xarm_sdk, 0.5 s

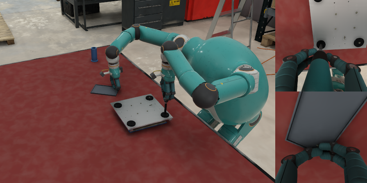R 447 -355 3, -10 0 -99, -13 -99 1, 0, tips 0 -6 128, 12 4 130, -12 4 129. L 375 34 154, 0 1 -100, -18 -98 -1, 22, tips 0 19 145, 12 -18 146, -12 -21 146. Base. Camera 1090 1040 913, -42 -75 -52, -88 48 2
right.set_servo_cartesian([446.6, -355.2, 3.3, 179.4, 5.7, -7.3])
right.set_gripper_position(0)
right.move_thumb(0.0, -5.6, 128.3)
right.move_index(11.5, 3.8, 129.6)
right.move_middle(-11.5, 3.7, 129.4)
left.set_servo_cartesian([374.7, 34.1, 154.2, -179.5, 0.1, -10.3])
left.set_gripper_position(145)
left.move_thumb(0.0, 19.2, 145.0)
left.move_index(11.5, -18.1, 145.7)
left.move_middle(-11.5, -20.8, 146.0)
base.move(0.0, 0.0, 0.0)

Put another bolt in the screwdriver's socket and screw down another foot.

right.set_servo_cartesian([446.7, -354.4, 16.6, 179.4, 5.7, -7.3])
right.move_thumb(0.0, -3.8, 127.4)
right.move_index(11.5, 2.9, 128.7)
right.move_middle(-11.5, 2.5, 128.9)
left.set_servo_cartesian([374.5, 35.1, 150.3, -179.4, 0.2, -10.3])
left.set_gripper_position(47)
left.move_thumb(0.0, -13.6, 126.2)
left.move_index(11.5, 5.0, 134.8)
left.move_middle(-11.5, 5.5, 134.8)
base.move(0.1, -0.1, 0.0)
